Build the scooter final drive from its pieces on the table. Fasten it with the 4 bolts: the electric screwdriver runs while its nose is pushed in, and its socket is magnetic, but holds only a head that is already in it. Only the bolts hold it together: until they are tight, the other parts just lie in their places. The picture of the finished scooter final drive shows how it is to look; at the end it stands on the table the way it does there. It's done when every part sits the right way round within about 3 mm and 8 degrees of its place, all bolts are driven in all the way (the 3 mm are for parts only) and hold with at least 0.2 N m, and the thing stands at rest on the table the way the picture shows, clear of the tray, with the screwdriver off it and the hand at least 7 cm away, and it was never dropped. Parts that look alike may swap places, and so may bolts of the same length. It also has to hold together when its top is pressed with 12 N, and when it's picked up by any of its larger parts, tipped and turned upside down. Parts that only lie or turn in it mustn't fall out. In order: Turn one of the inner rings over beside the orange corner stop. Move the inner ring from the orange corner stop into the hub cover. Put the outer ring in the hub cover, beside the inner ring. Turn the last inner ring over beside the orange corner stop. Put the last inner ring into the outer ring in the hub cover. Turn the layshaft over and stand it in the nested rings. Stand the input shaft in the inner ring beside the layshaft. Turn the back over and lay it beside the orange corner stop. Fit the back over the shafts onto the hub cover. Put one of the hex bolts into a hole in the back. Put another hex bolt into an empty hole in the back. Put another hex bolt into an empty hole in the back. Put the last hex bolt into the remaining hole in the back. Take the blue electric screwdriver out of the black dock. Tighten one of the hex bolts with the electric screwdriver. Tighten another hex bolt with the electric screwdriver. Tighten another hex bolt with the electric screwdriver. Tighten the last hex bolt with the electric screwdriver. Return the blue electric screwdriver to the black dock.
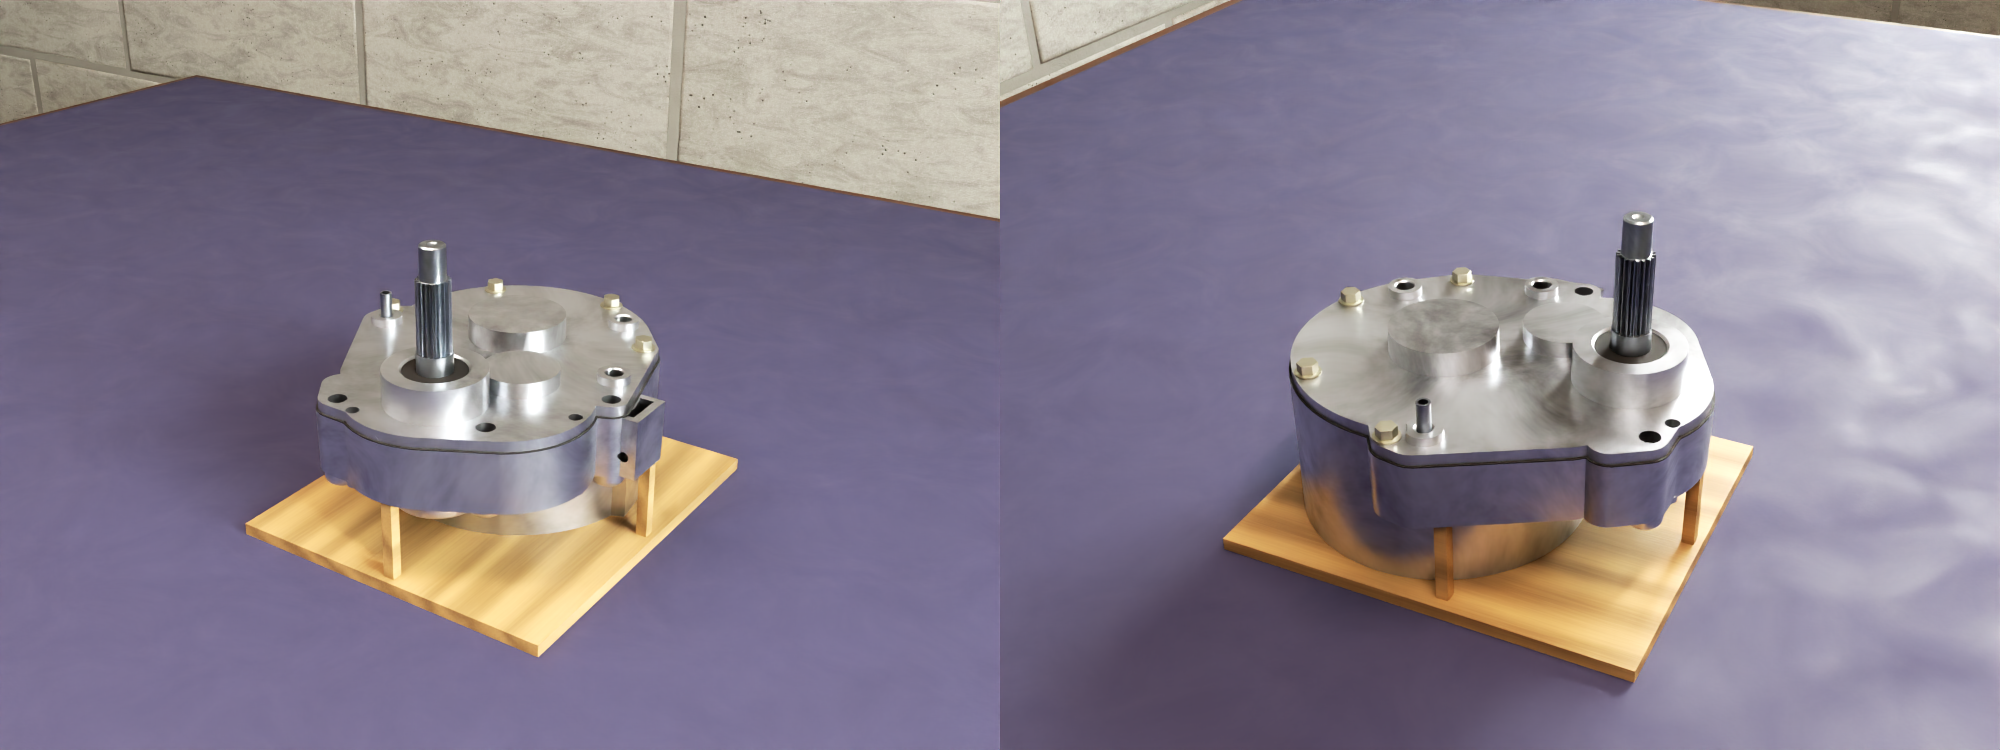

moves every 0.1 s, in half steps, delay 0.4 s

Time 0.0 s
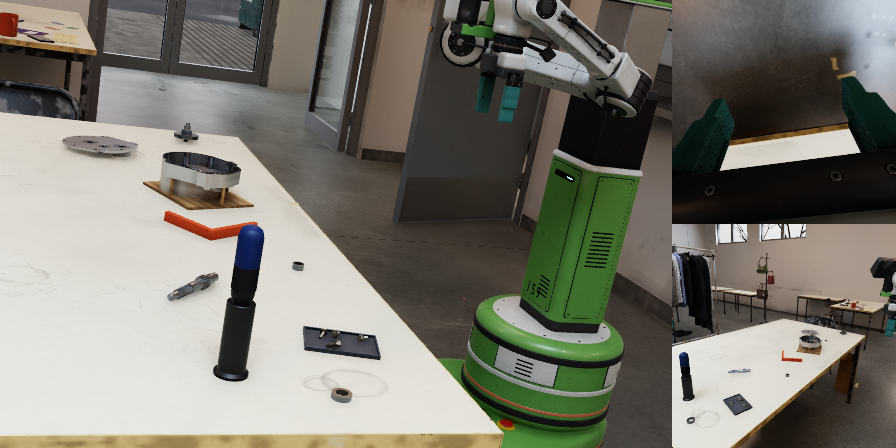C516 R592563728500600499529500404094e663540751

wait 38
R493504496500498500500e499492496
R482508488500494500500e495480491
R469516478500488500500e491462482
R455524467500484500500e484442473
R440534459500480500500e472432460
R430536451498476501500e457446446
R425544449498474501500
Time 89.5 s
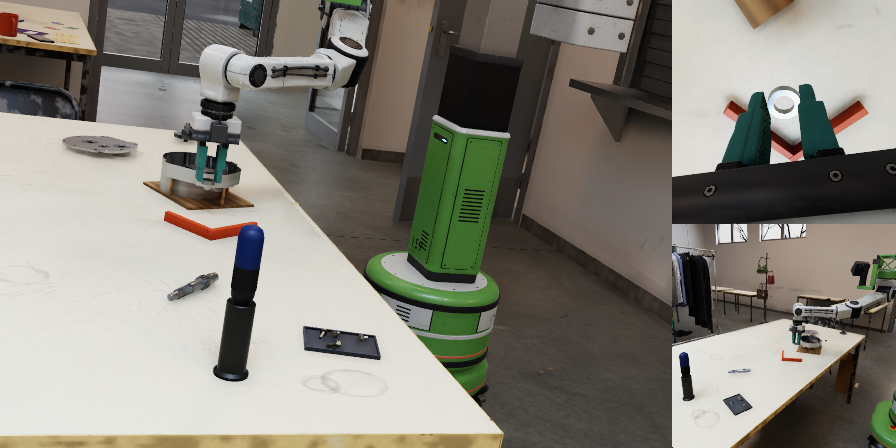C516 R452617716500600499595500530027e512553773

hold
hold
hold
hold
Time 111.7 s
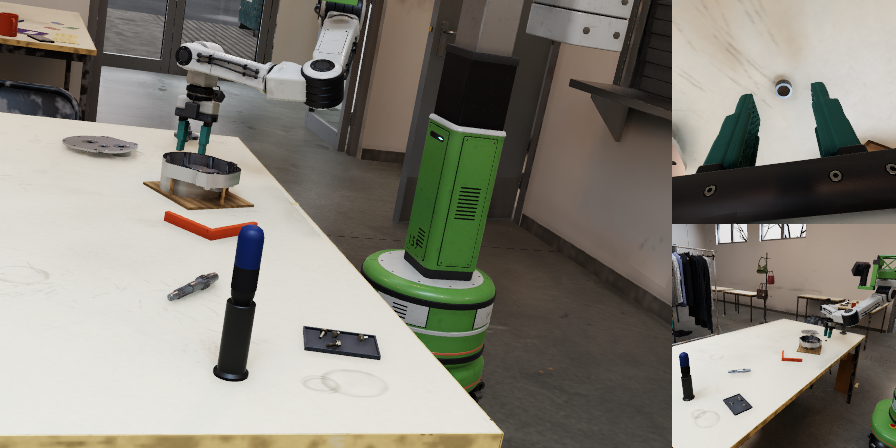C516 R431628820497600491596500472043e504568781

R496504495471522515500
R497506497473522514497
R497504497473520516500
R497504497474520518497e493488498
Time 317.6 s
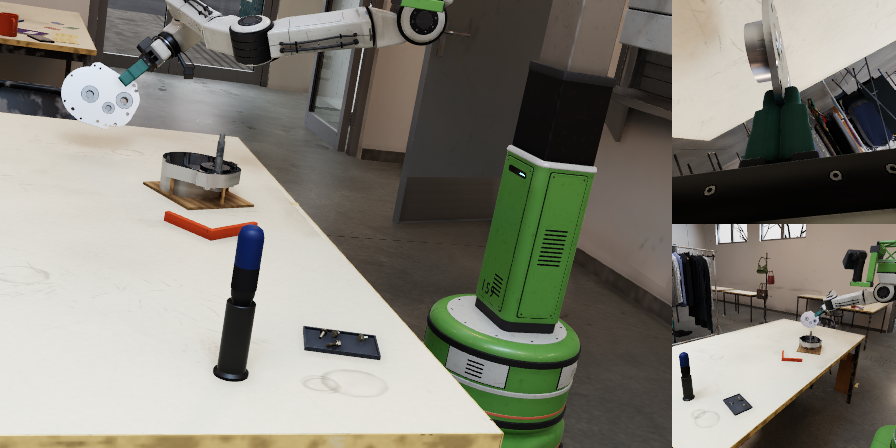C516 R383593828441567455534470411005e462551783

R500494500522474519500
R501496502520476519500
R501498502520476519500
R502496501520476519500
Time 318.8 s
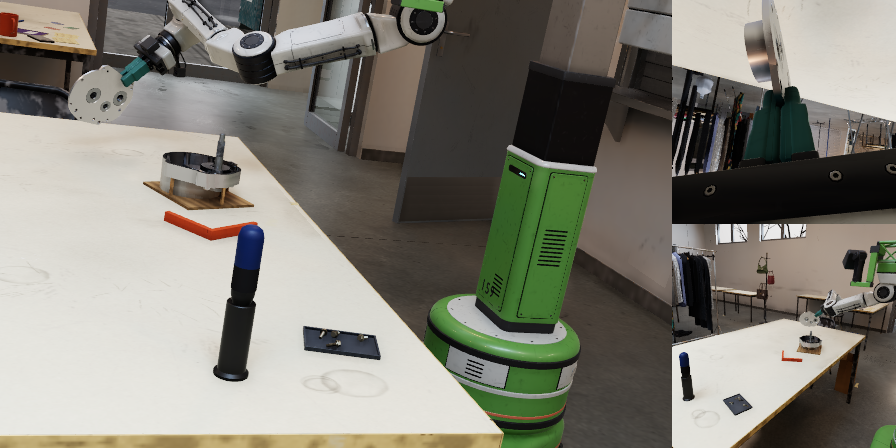C516 R383593828439566456576531443005e465560784

R504508501519478524500
R504508501519476524500
R502510501518476526500
R502510501518478526500e510518505
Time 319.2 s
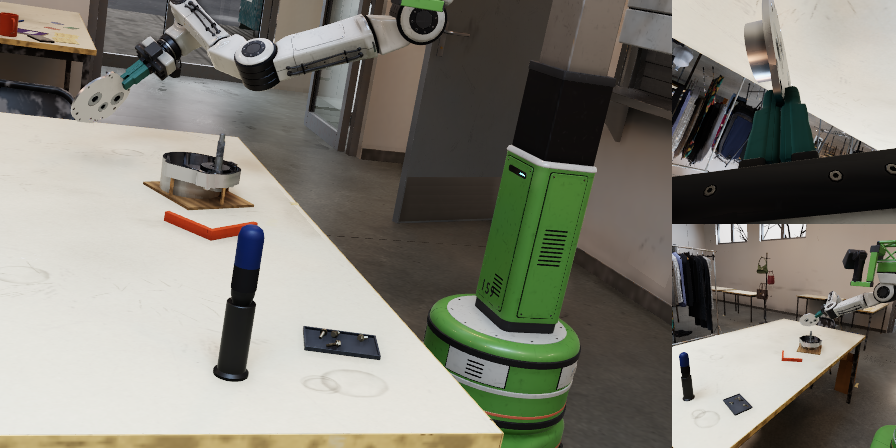C516 R383595828437564456578551462005e468565784

R503510503518480526500
R502508501518480526500
R503510503518478526500
R502508501518478526500
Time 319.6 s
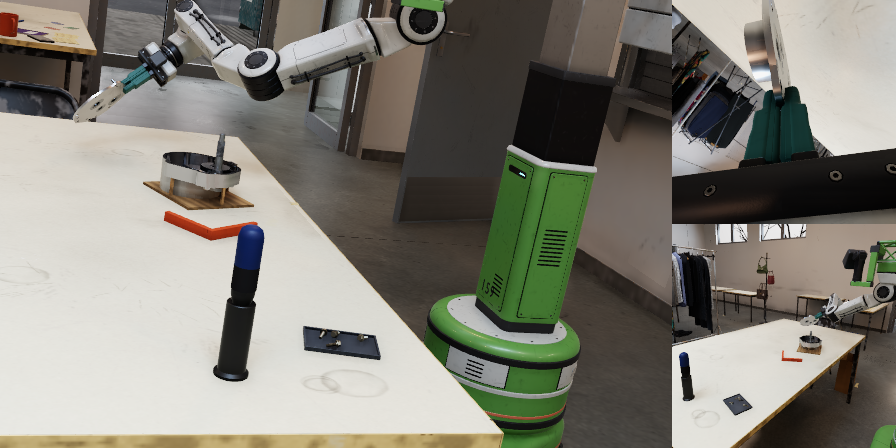C516 R384598828435560455573565481005e470569785

R503506503518480528500
R503502503516482529500
R503488503514482527500e513520515
R501474502513482523500e512520520
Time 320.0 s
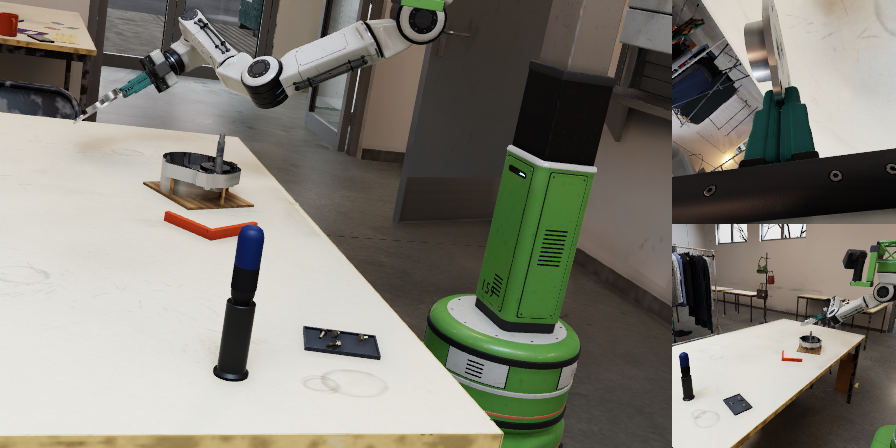C516 R384601829431555452560580505005e473574787

R501462502509486518500e512516521
R501458502506492515500e509512518
R501460502501496510500
R502470499e503504510
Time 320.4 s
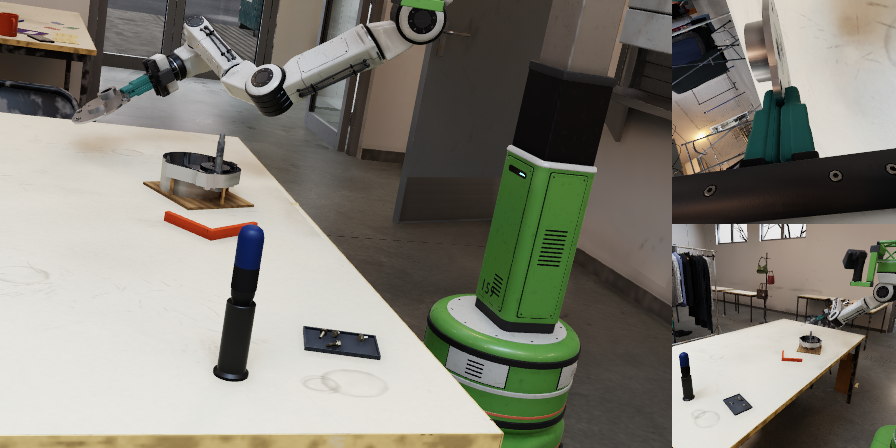C516 R384600829429549450545587521005e475577789

R500482500
R500492500499500502500
R500496500
hold
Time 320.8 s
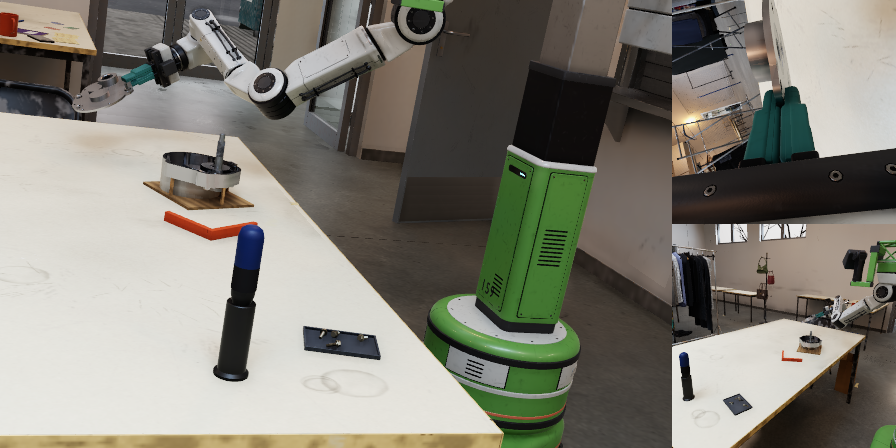C516 R384593830428546448537589527005e477580793

hold
B500501500
B498506500
B496514500
B494523500
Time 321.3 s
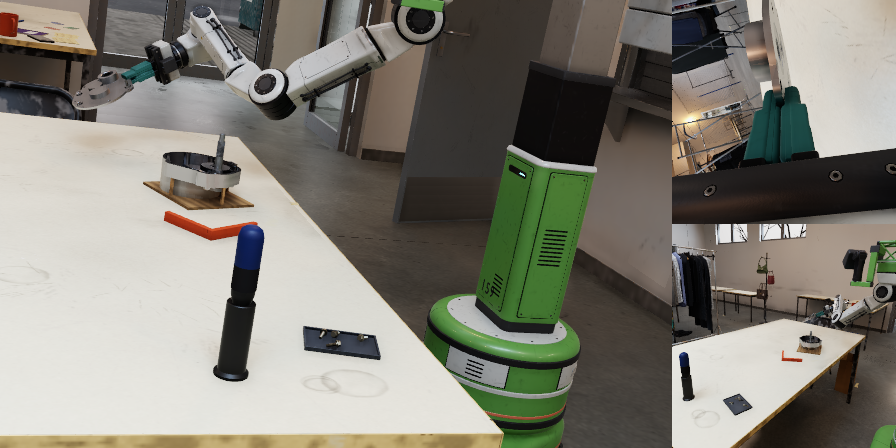C516 R384592829428546448537589528005e477580793

B492530501
B490537501
B489543500
B488548500
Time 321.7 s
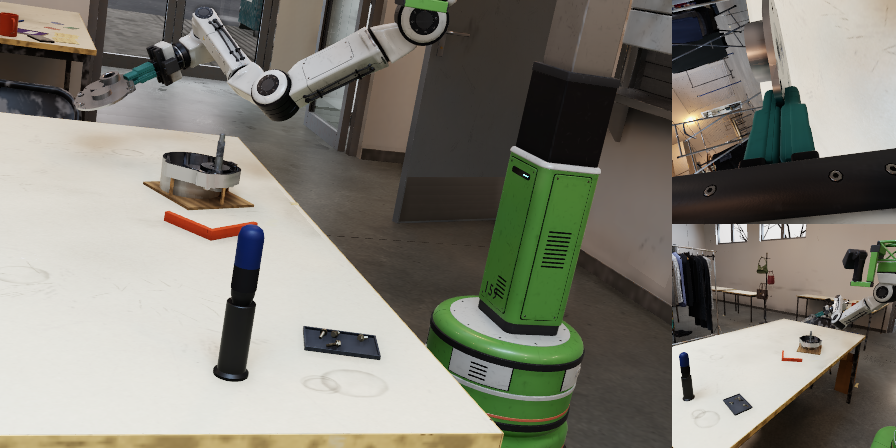C516 R387592826428546448537589527005e479580791

B486553501
B485556501
B485556501
R501496502 B485556501
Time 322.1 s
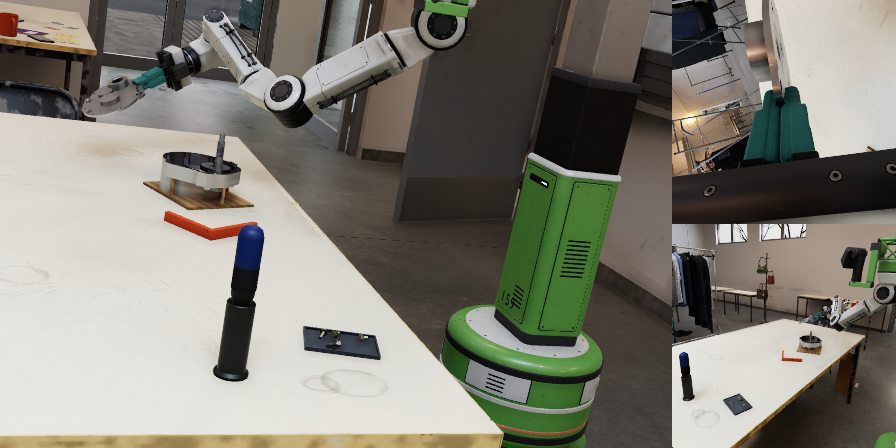C516 R396592810429546448537589528005e487580776

B486555501
B486552501
B487548501
B489543500
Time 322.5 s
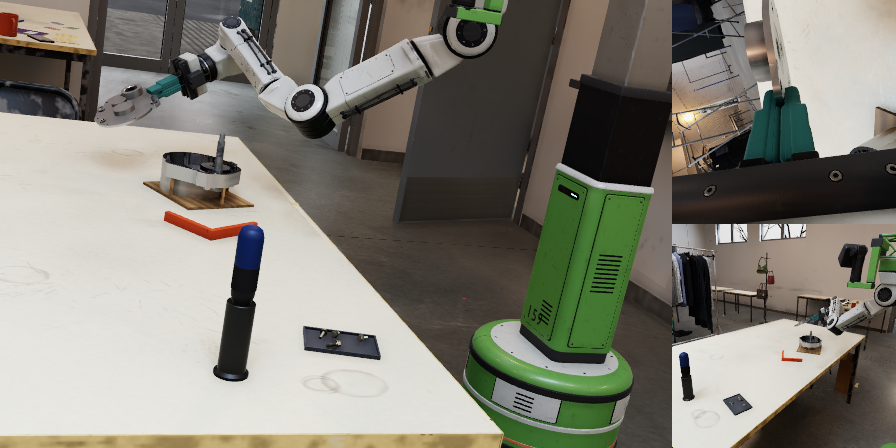C516 R408592788429546447537589528005e500580755

B491536500
B492529501
B494521501
B497513500
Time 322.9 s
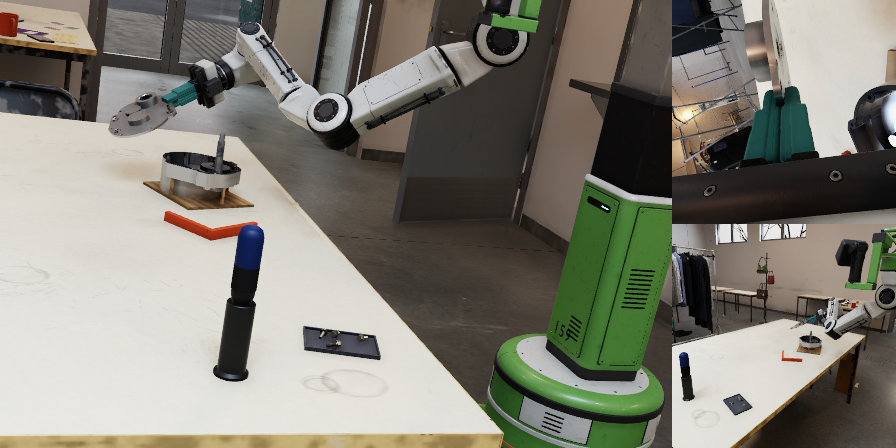C516 R420592768429546447537589528005e512580735

hold
hold
hold
hold
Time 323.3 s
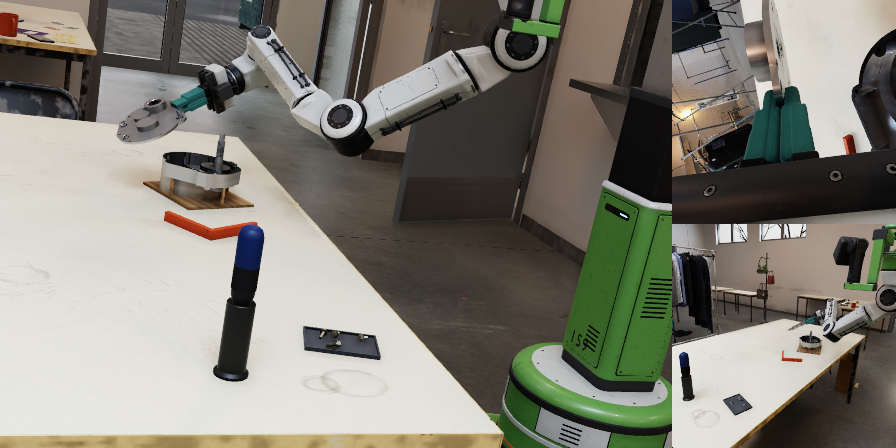C516 R427592758429546447537589528005e520580722

hold
hold
hold
hold
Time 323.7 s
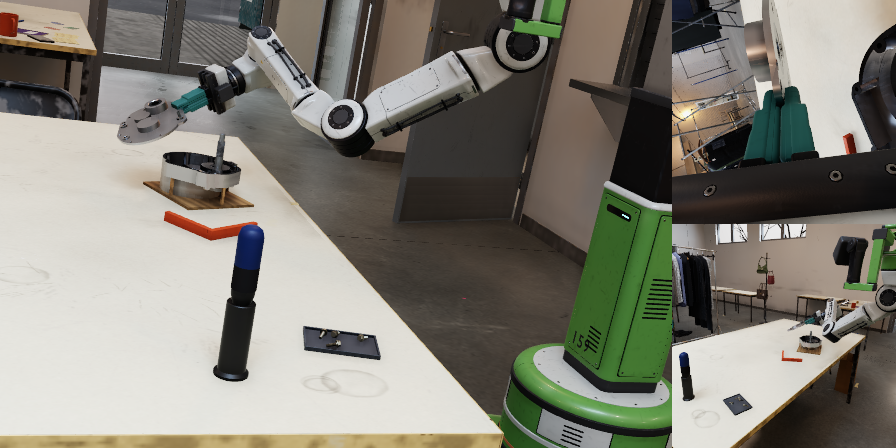C516 R427592757429546447537589528005e520580722

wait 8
R502496499
R506492492499504502500
R513488482497508503500e521526479
R523484464497512503500e538544464
R532482451497518503500
R542480434497524503500
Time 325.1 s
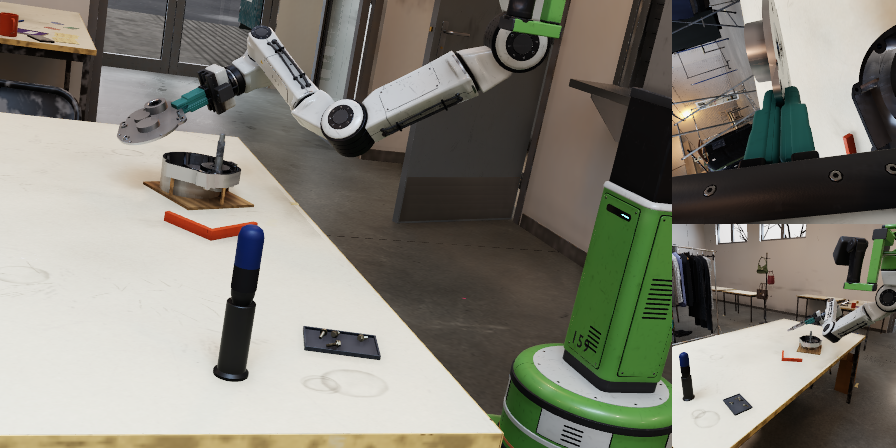C516 R427592758429546447537589528005e520580722

R548480426497528503500
R552482419497528505500
R553486416497530505500
R556492418497530503500e605552445
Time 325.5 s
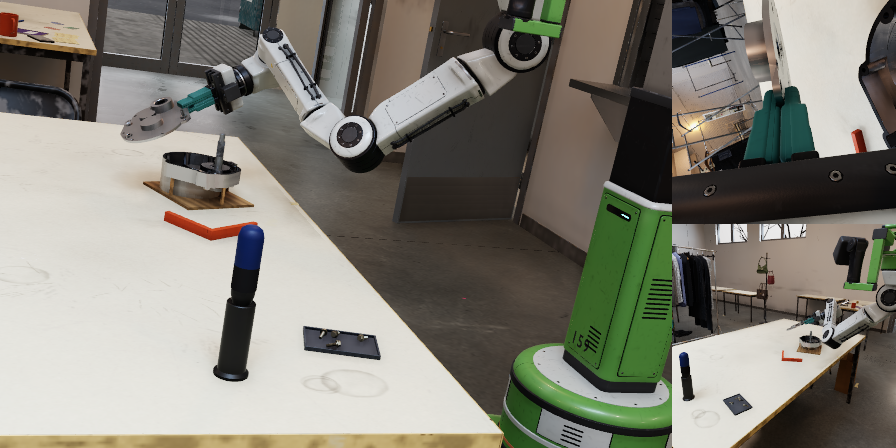C516 R432589749423546456540589523005e530591710

R554494418499530502500
R552496419499530504500
R552498419499530504500
R554502420497530505500
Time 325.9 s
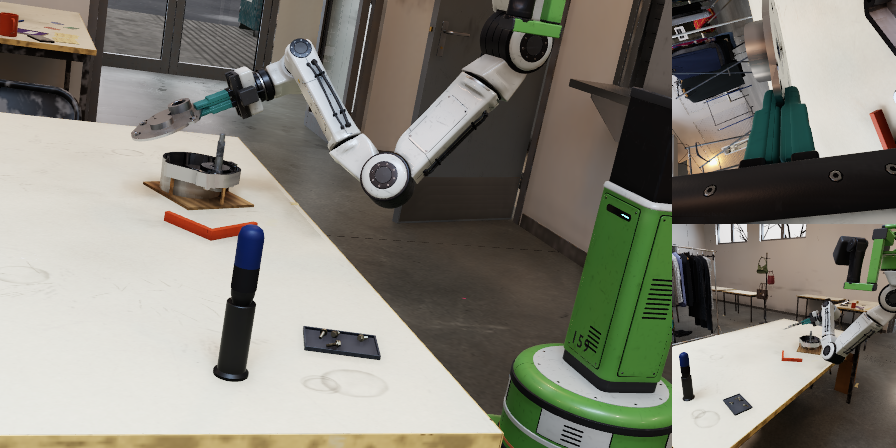C516 R441586735415544471542590514005e545600699

R555508422499530504500e588528531
R553514423499528504500
R551524423499528504500
R550532427500528506500
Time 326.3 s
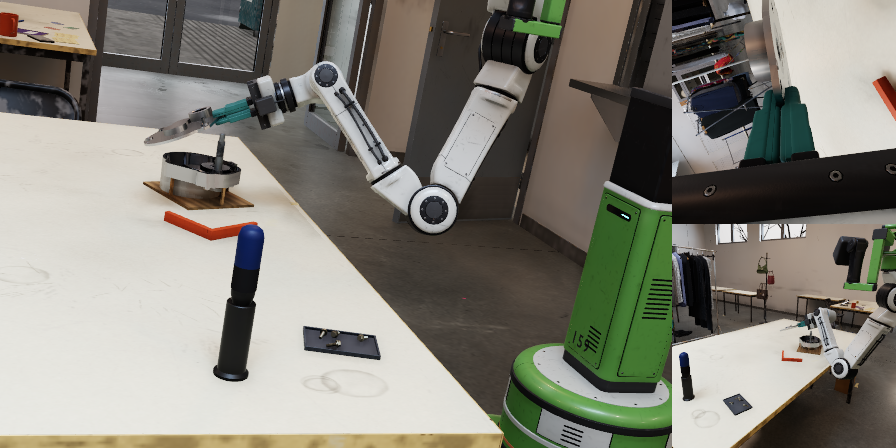C516 R454586716410544494544590502005e573611695

R549540432502526506500
R546552437501524504500
R542562442501522502500
R534562453501518502500
